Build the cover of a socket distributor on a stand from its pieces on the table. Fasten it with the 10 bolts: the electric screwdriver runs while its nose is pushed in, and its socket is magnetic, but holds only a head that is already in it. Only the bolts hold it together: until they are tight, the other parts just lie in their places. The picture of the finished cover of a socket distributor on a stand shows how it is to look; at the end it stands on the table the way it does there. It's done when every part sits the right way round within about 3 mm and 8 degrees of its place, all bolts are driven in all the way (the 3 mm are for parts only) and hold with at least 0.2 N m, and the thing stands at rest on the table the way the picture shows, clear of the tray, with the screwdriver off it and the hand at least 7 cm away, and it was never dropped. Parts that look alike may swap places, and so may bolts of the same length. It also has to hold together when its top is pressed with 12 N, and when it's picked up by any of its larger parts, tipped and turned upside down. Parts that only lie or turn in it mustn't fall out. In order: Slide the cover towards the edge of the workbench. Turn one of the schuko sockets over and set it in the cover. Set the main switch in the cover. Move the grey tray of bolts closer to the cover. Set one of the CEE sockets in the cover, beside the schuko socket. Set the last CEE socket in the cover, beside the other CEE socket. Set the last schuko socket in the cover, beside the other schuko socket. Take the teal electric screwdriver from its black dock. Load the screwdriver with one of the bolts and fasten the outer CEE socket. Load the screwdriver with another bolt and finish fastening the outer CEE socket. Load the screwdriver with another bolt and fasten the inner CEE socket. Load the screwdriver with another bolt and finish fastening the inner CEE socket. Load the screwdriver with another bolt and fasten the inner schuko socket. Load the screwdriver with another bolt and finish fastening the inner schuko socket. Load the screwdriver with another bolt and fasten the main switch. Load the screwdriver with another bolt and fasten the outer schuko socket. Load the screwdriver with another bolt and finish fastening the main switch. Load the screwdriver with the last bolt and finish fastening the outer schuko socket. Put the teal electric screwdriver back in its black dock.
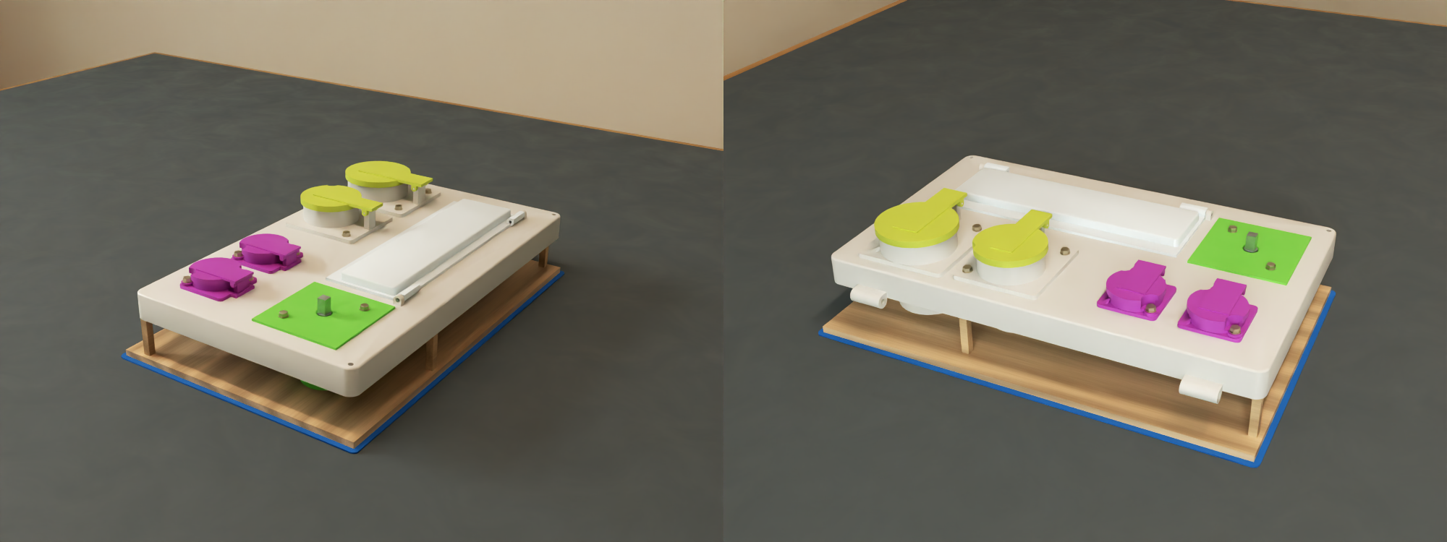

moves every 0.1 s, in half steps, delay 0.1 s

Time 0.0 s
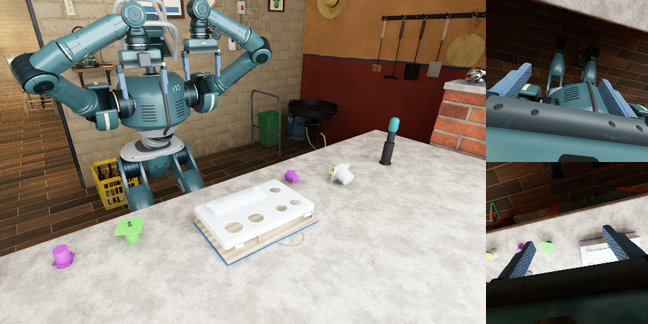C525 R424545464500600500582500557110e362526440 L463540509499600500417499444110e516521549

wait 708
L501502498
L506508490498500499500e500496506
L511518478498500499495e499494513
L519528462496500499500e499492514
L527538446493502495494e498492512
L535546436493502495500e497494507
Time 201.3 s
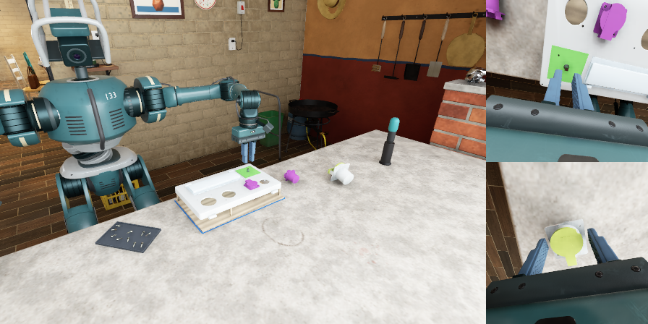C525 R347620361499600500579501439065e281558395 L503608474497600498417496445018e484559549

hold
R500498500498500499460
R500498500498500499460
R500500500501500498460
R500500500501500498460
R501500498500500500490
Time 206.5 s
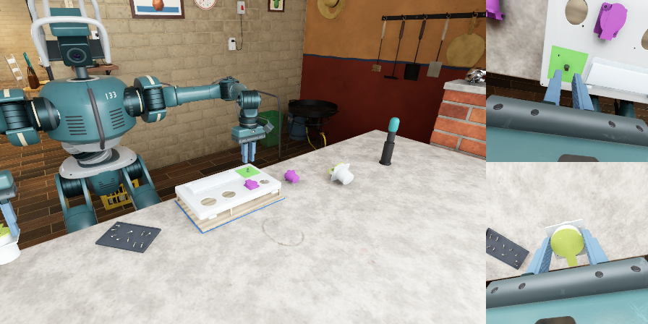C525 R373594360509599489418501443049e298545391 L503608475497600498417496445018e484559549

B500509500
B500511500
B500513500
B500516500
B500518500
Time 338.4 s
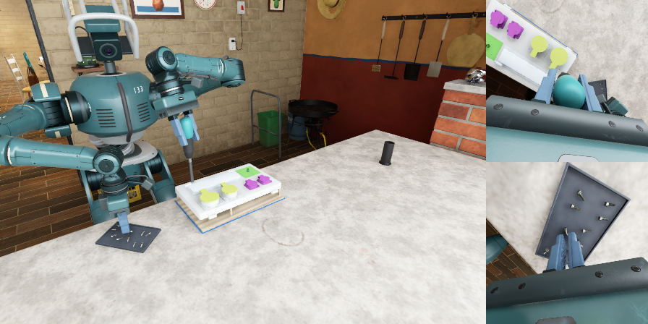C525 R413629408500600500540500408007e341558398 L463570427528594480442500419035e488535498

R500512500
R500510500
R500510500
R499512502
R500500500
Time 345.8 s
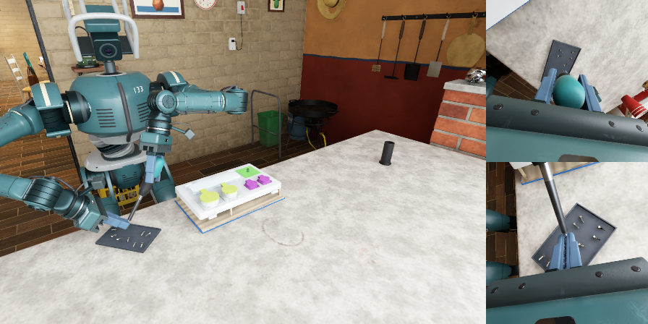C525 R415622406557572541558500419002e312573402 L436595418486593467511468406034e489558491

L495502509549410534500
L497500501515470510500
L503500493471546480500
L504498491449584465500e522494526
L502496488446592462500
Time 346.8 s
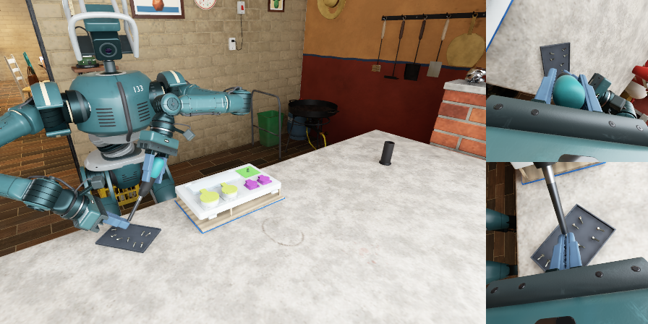C525 R415622406557571541558499419001e312572402 L436594415478580444442443442034e497562503

R502496501 L499498497487522490500
hold
R502498501
hold
hold
L498502499500500500500
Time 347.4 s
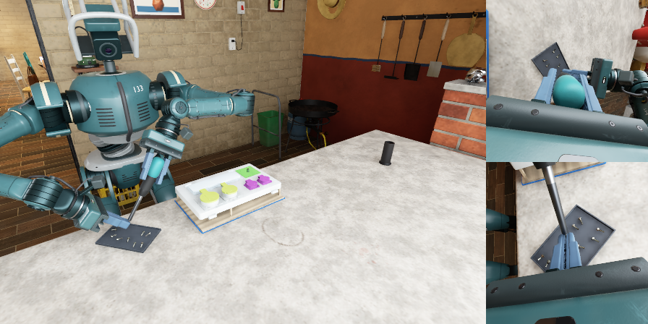C525 R416622406557571541559500419001e313572402 L435593414473575440428442461034e497563504

hold
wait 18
R499498502500500500514
R501500503500500500509
R502500501
hold
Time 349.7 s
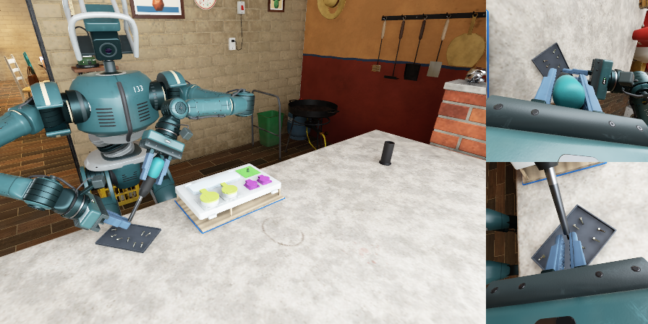C525 R416622406557571541559500419010e313572402 L435594414473575440428443461034e497563504

hold
R493498495
R485496490498498499500
R484500485487484506500 L509492504503496497500
R492504486473464513500 L522484511509492493500
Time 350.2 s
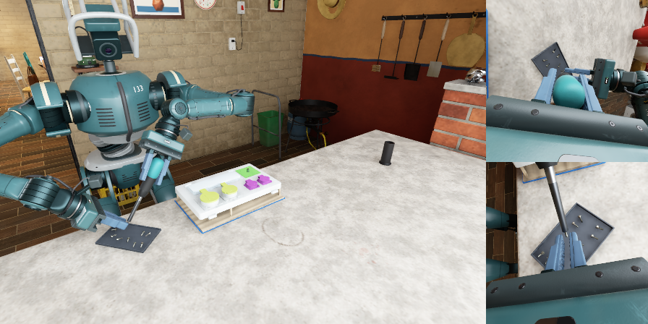C525 R413621404554574541563497422010e313571402 L436593415474576441428444459034e497562504

R501506486463448518500 L542474519517484485500
R507508483453438521500 L563464525524476477500
R508506479448434523500 L578454532532470472500
R509504478448432523500 L587444540536466467500
R511502478453438521500e571462495 L584446543536466467500
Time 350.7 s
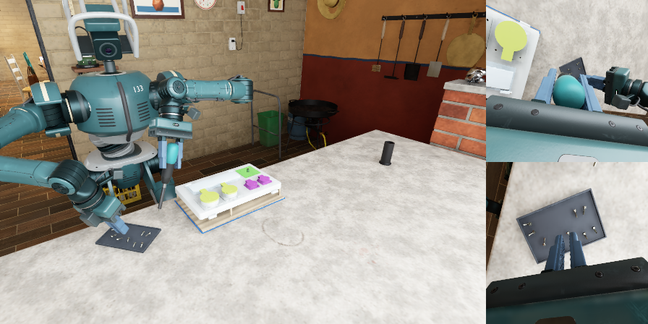C525 R415623399516596524596490474010e332565398 L453583422506591460431474432034e495547502

R509500482459446518500 L574456542533468470500e476438491
R506498485466460515500 L553480529524476477500
R506498490477472508500 L527506515511488487500
R504502495490484505500 L510520506
hold
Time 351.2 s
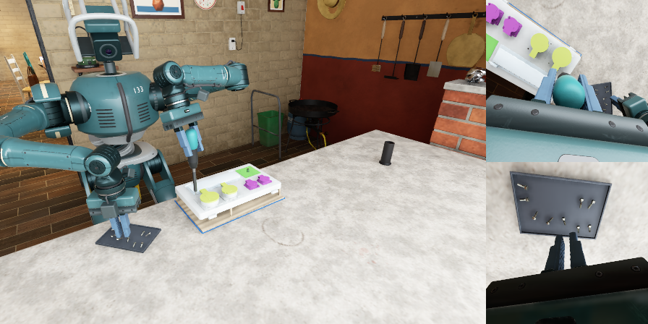C525 R417623396500600500599500510010e343559399 L465580429527594479442499418034e492539501

hold
hold
R500500500
hold
hold
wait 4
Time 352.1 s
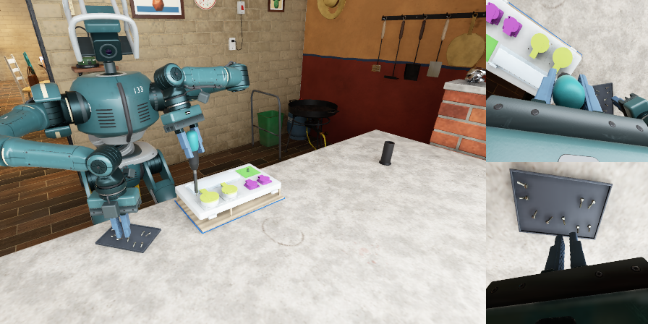C525 R417623396500600500599500510010e343559399 L465580429527594479442499418034e492539501

hold
hold
hold
hold
hold
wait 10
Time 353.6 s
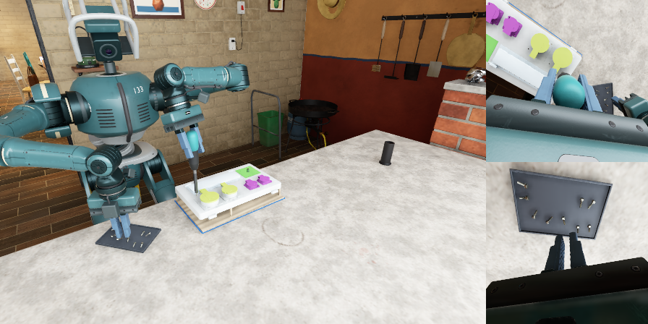C525 R417623396500600500599500510010e343559399 L465580429527594479442499418034e492539501

hold
hold
hold
hold
hold
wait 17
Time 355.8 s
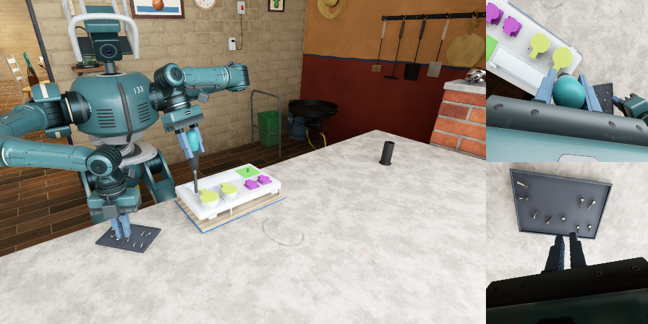C525 R417623396500600500599500510010e343559399 L465580429527594479442499418034e492539501

hold
hold
L500500500
L500508500
L503514499
L503514499
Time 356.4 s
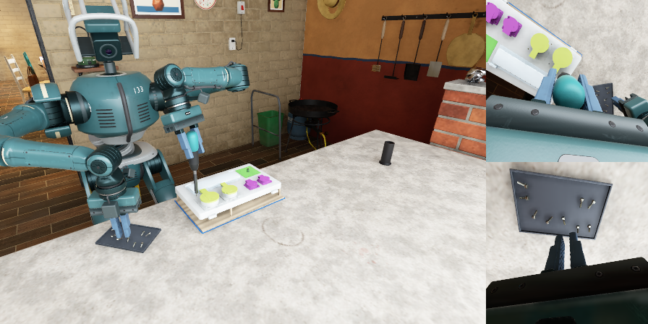C525 R417623396500600500599500510010e343559399 L465581429527594479442499418034e493540501

L500510500
hold
R500500500499500502500
hold
hold
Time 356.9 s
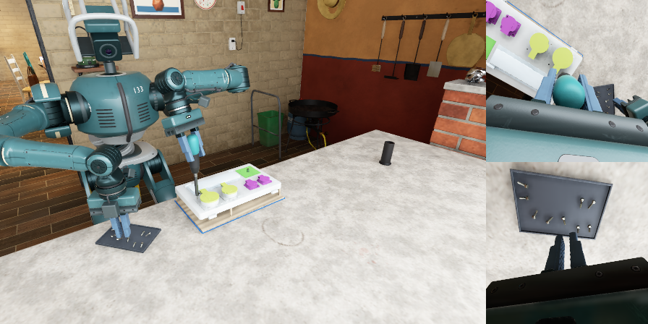C525 R417623396500600500599500510010e343558399 L466583429527594479442499418034e493541501

hold
hold
L498502499
L498500499
L496500500
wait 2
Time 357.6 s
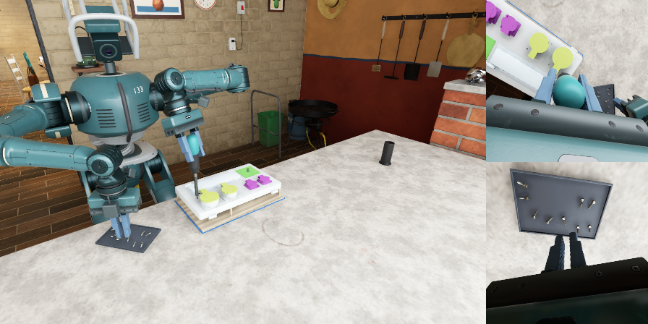C525 R417623396500600500599500510010e343558399 L465583429527594479442499418034e492541501

L501500498
hold
hold
hold
hold
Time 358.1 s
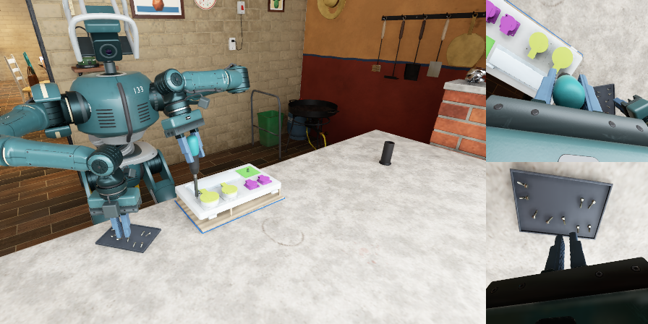C525 R417623396500600500599500510010e343558399 L465583429527594480442499418034e492541501

hold
hold
L500500500
L500506500
L500510500
L500510500
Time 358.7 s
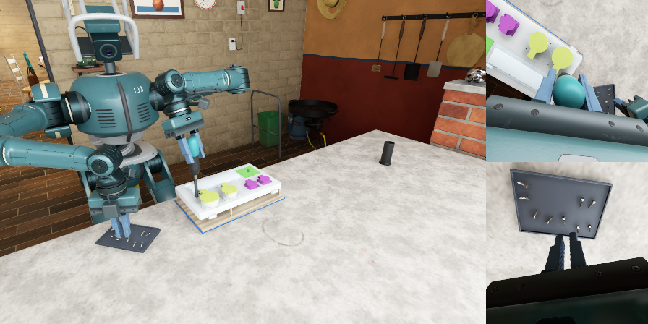C525 R417623396500600500599500510010e343558399 L465584429527594479442499418034e493542501

L500508500
L500508500
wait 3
L500508500
L500510500
hold
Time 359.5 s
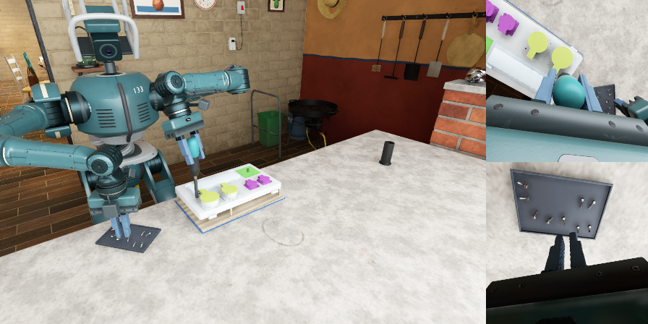C525 R417623396500600500599500510010e343558399 L465585429527594479442499418034e493542500

hold
hold
L500510500
R499506502
R498518510498502499500
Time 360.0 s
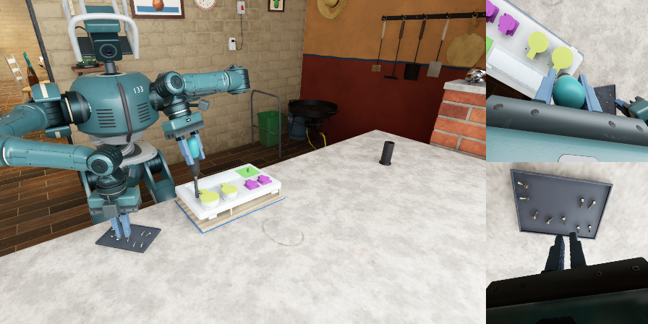C525 R417623396500600500599500510010e343559399 L465585429527594479442499418034e493542501

R497530514498504499500
R498536512
R500532506500502500500 L499510497
R500522504
R499514502
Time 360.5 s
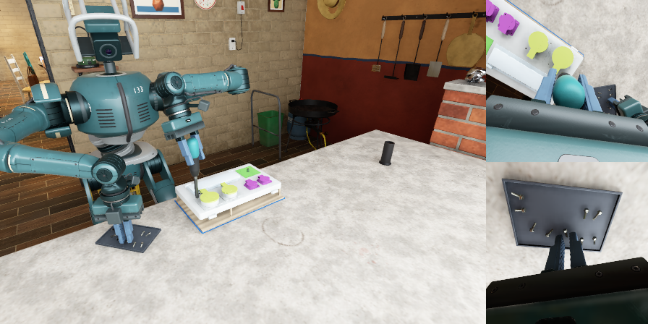C525 R417631399500600499600500508010e343562399 L465585429527594480442499418034e493542500

R500506500
hold
R501502498502500501490
L501510498
hold
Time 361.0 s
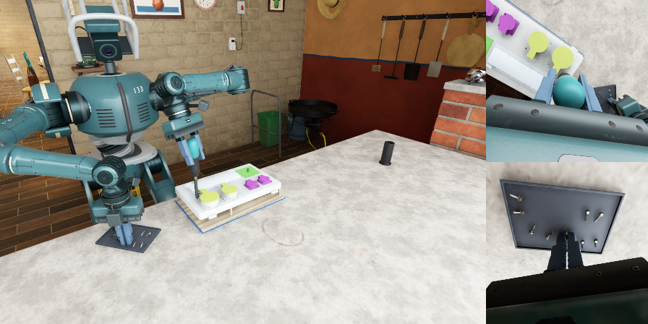C525 R417631399500600500600500508002e343563399 L465585429527594480442499418034e493542500

R500502500
hold
L500510500
hold
hold
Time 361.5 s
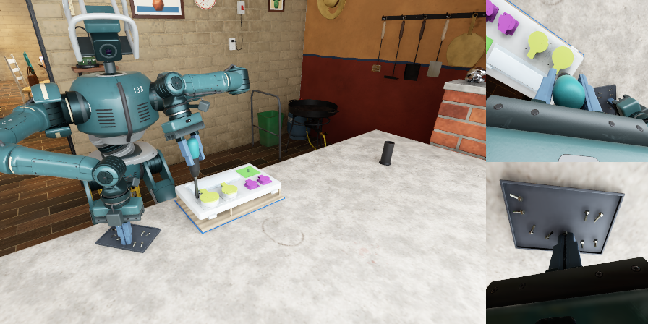C525 R417631399500600500600500508002e343563399 L465586429527594479442499418034e493542500

hold
L501510498
hold
hold
hold
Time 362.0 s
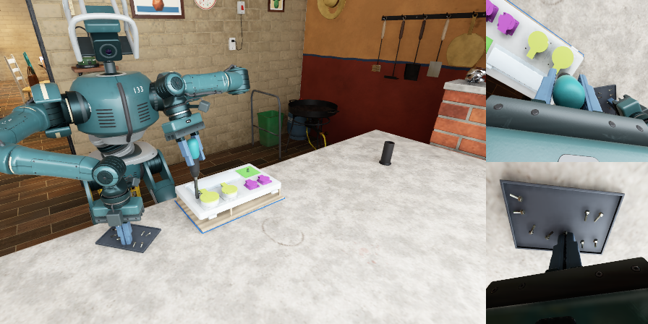C525 R417631399500600500600500508002e343563399 L465586429527594480442499418034e493542500

L499510497
hold
hold
hold
L500510500
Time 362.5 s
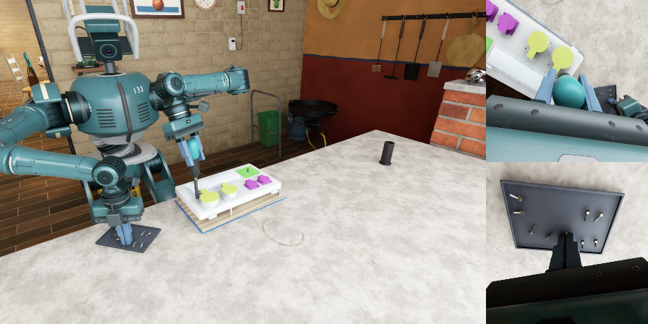C525 R417631399500600500600500508002e343563399 L465586429527594480442499418034e493542500

hold
hold
hold
L501510498
hold
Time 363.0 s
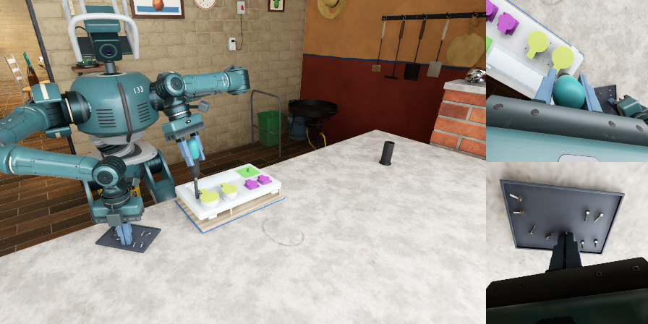C525 R417631399500600500600500508002e343563399 L465586429527594480442499418034e493542500

hold
hold
L499510497
hold
hold
